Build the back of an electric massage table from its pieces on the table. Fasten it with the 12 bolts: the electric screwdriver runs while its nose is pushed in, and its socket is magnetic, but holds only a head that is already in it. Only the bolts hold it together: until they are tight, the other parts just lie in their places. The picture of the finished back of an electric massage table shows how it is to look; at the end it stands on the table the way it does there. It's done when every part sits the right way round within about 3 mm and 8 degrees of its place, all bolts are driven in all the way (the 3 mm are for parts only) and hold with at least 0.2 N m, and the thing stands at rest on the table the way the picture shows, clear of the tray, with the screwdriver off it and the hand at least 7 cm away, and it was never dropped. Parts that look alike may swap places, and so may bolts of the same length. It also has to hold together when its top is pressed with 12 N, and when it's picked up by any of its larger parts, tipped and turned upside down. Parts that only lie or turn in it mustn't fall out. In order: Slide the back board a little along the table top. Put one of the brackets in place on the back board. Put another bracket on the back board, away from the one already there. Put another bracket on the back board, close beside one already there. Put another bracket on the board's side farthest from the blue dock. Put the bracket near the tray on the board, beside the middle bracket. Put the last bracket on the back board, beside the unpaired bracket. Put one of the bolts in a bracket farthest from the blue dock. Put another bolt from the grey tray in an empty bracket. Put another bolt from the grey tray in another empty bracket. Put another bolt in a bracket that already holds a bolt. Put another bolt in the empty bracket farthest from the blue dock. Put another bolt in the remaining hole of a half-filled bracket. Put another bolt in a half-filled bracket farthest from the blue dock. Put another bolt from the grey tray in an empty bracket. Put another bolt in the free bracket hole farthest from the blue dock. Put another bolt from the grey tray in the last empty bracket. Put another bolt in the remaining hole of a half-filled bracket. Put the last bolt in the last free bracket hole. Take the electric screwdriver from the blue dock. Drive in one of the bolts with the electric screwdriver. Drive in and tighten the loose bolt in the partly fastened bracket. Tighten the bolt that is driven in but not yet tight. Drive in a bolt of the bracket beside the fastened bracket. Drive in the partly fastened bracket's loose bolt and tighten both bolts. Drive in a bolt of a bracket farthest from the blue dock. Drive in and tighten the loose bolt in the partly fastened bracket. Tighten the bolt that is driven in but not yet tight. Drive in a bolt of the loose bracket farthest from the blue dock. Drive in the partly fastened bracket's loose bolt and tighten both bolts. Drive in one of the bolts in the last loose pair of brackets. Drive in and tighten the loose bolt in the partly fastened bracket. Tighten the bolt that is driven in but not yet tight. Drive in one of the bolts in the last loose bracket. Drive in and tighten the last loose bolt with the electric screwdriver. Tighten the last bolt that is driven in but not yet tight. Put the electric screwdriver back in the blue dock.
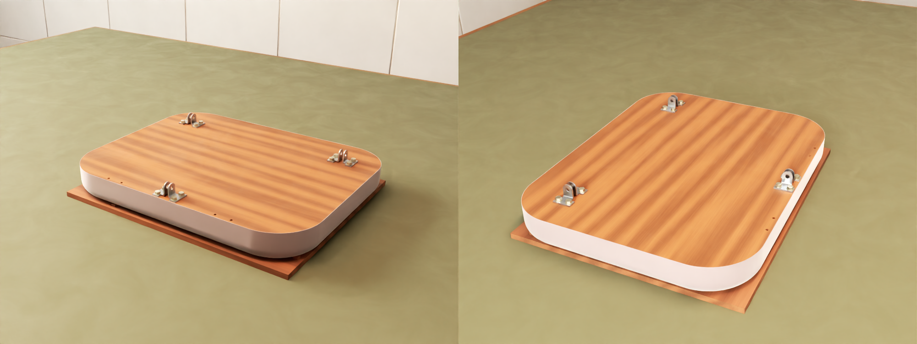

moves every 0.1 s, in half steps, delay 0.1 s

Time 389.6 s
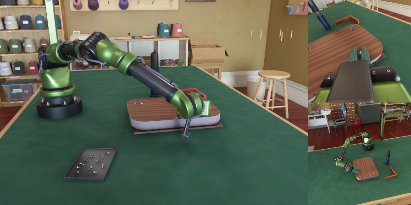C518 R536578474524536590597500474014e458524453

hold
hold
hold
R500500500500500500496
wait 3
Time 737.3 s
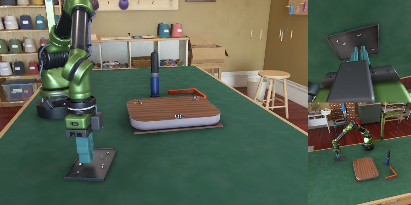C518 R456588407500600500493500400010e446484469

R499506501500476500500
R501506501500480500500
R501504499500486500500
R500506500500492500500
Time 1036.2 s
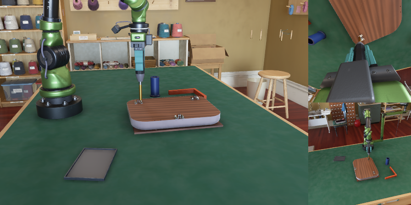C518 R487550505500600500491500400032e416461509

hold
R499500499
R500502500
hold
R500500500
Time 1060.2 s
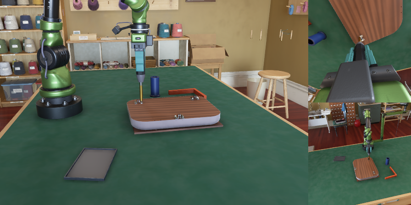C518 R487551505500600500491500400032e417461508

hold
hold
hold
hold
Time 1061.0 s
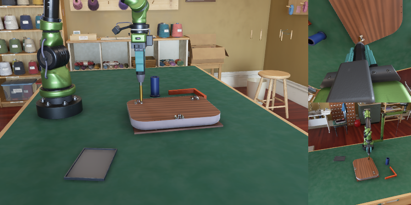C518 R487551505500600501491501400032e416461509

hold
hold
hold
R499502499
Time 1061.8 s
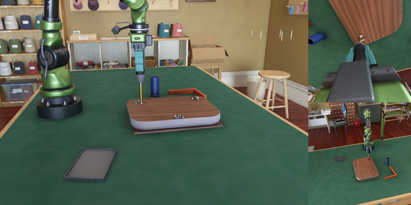C518 R487551505500600500491500400032e416461509

hold
R500502500
hold
hold
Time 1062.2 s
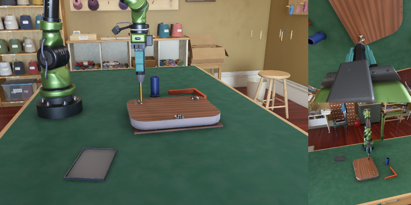C518 R487551505500600500491500400032e416461509

hold
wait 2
R499502499
hold
hold
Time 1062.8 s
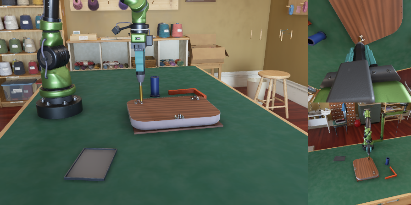C518 R487551505500600500491500400032e416461509

hold
R500500497
hold
R500498497
R500494500
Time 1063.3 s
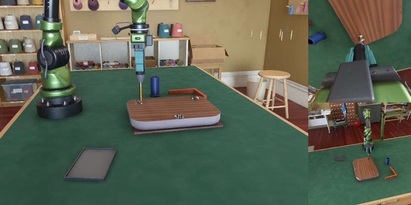C518 R487551505500600500491500400032e417461509

R501492501
R503492503
R504492504
R506494505
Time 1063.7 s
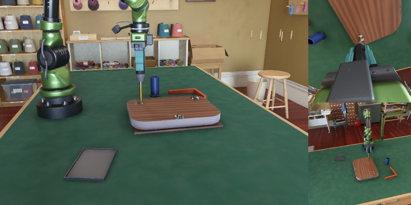C518 R487550505500600500491500400032e416461509

R509494508
R513494512
R515496511
R512498508
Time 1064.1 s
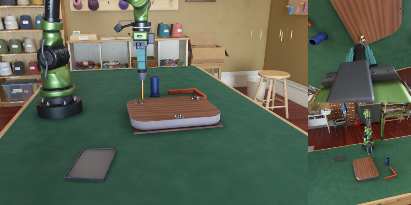C518 R489549507500600500491500400032e418461508

R507498504
R503498503
hold
hold
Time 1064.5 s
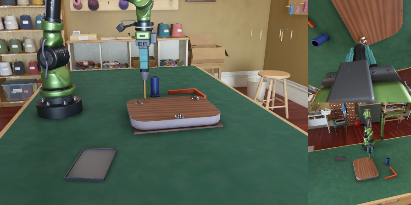C518 R491549508500600500491500400032e419461508

hold
hold
hold
hold
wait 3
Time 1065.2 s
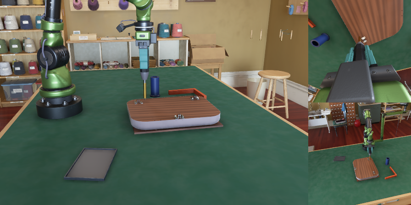C518 R491549508500600500491500400032e419461508

hold
hold
hold
hold
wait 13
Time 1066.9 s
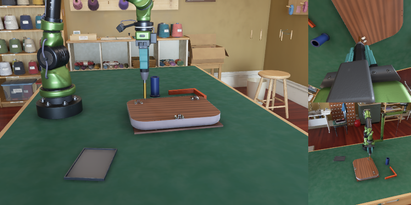C518 R491549508500600500491500400032e419461508

hold
hold
hold
hold
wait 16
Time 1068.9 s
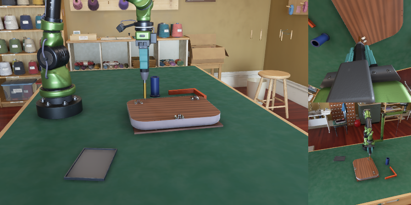C518 R491549508500600500491500400032e419461508

hold
hold
hold
hold
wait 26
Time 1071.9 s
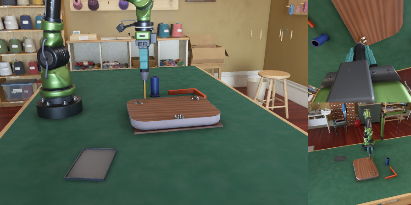C518 R491549508500600500491500400032e419461508

hold
hold
hold
hold
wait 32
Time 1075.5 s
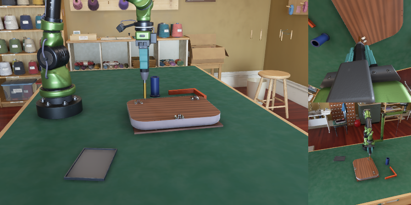C518 R491549508500600500491500400032e419461508

hold
hold
hold
hold
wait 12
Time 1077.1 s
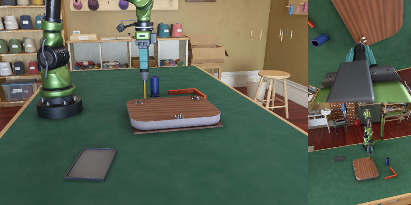C518 R491549508500600500491500400032e419461508

hold
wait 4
R499498499
R496498496
R493498493
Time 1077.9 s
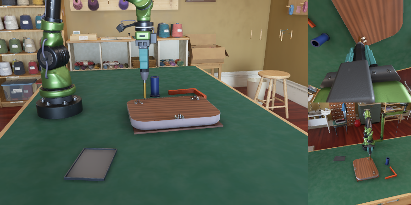C518 R490549508500600500491500400032e419461508

R488498492
R487498491
R487498491
R491500492
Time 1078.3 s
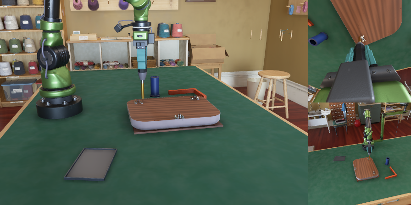C518 R488549506500600500491500400032e416461509

R494502495
hold
hold
hold
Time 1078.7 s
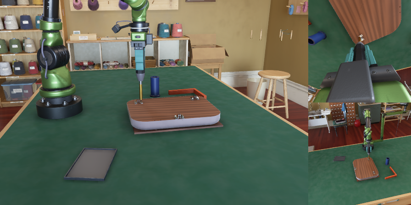C518 R487550505500600500491500400032e416461509

hold
R500500500
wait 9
R500500500
hold
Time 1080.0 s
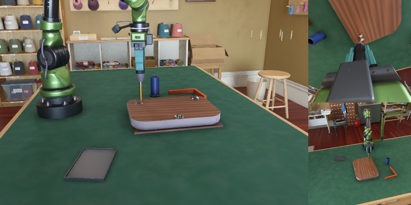C518 R487550505500600500491500400032e416461509

R500502500
hold
R501500501
hold
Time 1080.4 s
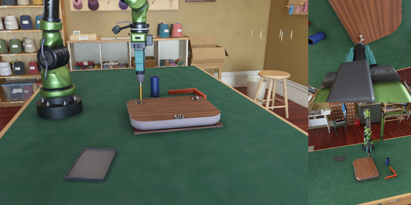C518 R487551505500600500491500400032e416461509

hold
hold
hold
hold
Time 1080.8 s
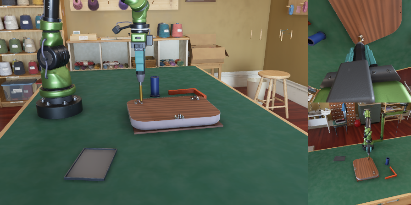C518 R487551505500600500491500400032e417461509

hold
hold
hold
hold
hold
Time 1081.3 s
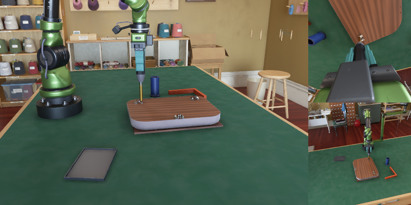C518 R487550505500600500491500400032e417461509

hold
hold
hold
hold
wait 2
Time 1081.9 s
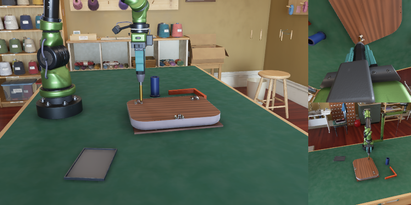C518 R487550505500600500491500400032e417461509

hold
hold
hold
hold
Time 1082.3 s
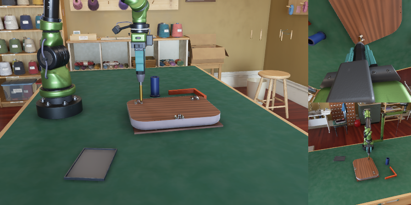C518 R487550505500600500491500400032e417461509

hold
hold
hold
hold
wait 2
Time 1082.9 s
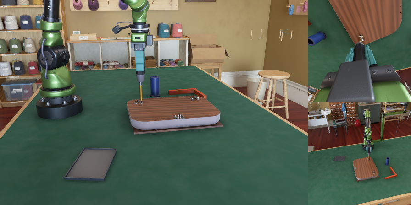C518 R487550505500600500491500400032e417461509

hold
hold
hold
hold
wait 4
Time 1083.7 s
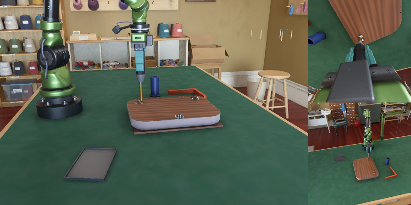C518 R487550505500600500491500400032e417461509

hold
hold
hold
hold
hold
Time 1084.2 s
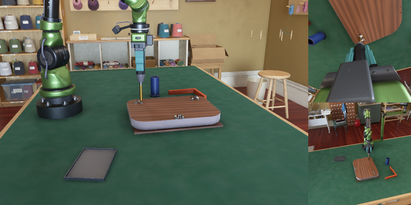C518 R487550505500600500491500400032e417461509

hold
hold
hold
hold
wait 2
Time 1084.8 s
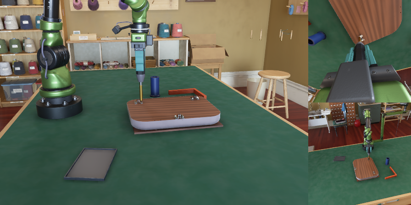C518 R487550505500600500491500400032e417461509

R499500499
hold
R499500499
R500502500
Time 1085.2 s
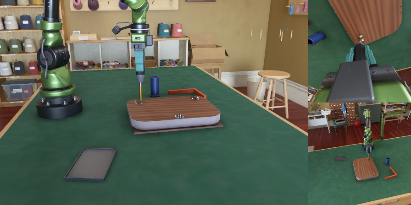C518 R487551505500600500491500400032e416461509

hold
R500500500
R499500499
R499502499
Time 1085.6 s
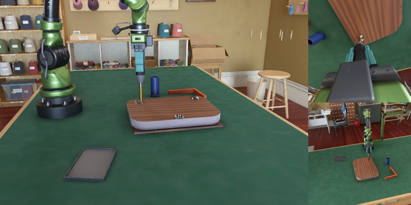C518 R487551505500600500491500400032e417461509

hold
hold
hold
hold
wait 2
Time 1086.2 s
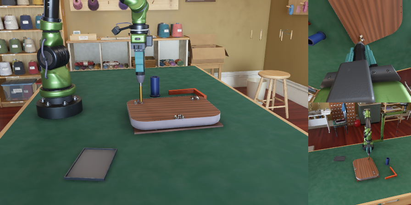C518 R487551505500600500491500400032e416461509

hold
hold
hold
hold
hold
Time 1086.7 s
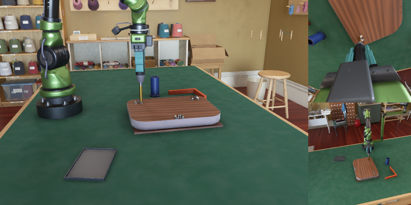C518 R487551505500600500491500400032e416461509

hold
hold
hold
hold
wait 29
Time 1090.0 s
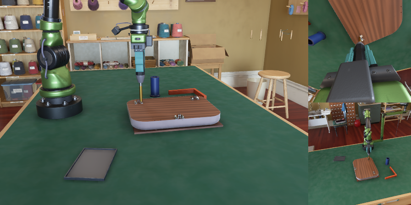C518 R487551505500600500491500400032e416461509

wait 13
R500504500
R500506500
R500506500
R500506500
hold
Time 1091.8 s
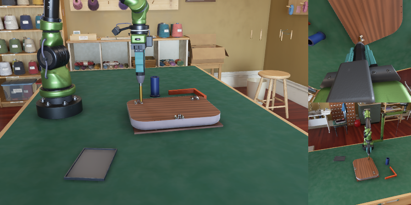C518 R487552505500600500491500400032e417461508

R500506500
hold
R499506499
R499506499
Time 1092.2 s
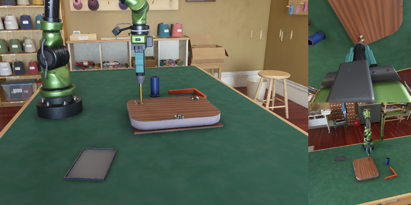C518 R487552505500600500491500400032e417461508

hold
R500506500
R500508500
hold
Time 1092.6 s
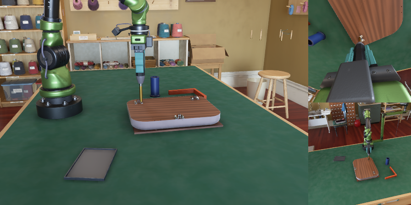C518 R487552505500600500491500400032e417461508

hold
R500506497
hold
hold
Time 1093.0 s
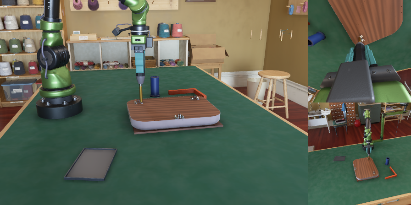C518 R487552505500600500491500400032e417461508

R499506499
R499508499
hold
hold
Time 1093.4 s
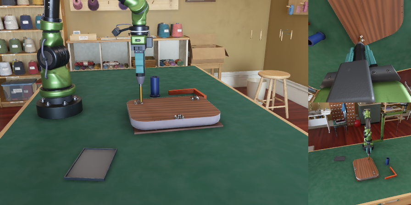C518 R487552505500600500491500400032e417461508

hold
hold
hold
hold
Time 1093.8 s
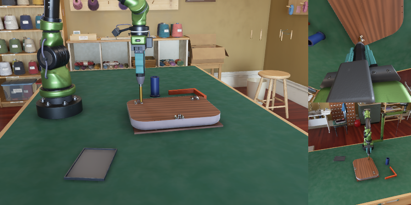C518 R487553505500600500491500400032e417461508

hold
hold
hold
hold
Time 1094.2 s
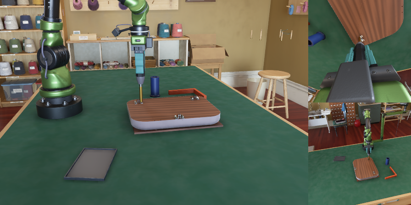C518 R487553505500600500491500400032e417461508

hold
hold
hold
hold
